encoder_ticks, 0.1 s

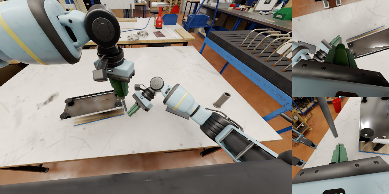R joints 77 12 -54 75 100 -83 107, 469 58 94, -42 73 -54, 86 51 0, 2. L joints 133 24 -90 101 105 -93 54, 465 69 271, -1 0 -100, 40 92 0, 30. Torso joints 401. Base. Camera 194 -6 542, 65 -5 -76, -8 -100 0
2926,2187,1438,2906,3185,1109,3263,2,3556,2325,1019,3198,3244,990,2657,30,401,0,0,2048

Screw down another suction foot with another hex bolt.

2924,2182,1440,2902,3187,1112,3265,0,3557,2325,1019,3198,3245,990,2657,1,401,0,0,2048
